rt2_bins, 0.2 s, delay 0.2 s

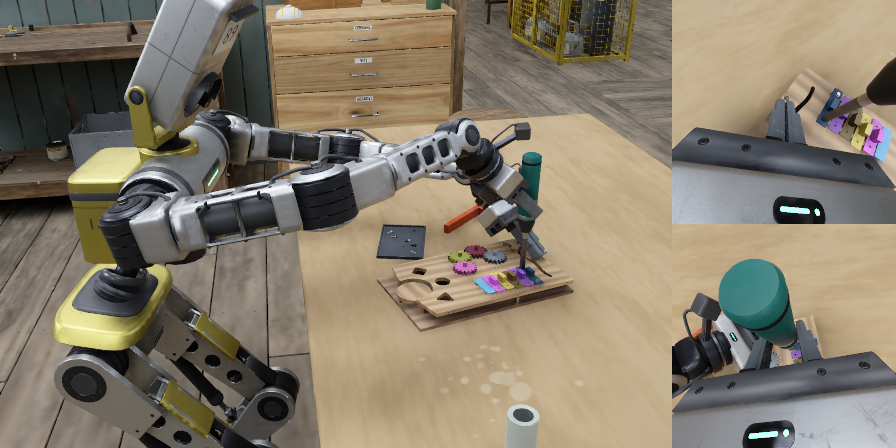R 675 25 162, 65 28 -71, 39 -92 0, 33. L 710 74 43, 59 -49 -64, -64 -77 0, 2. Base. Camera 447 -1137 691, -9 90 -43, 100 8 -4

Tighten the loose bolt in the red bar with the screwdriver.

0 132 122 139 128 129 126 252 128 128 128 128 128 128 255 128 128 128
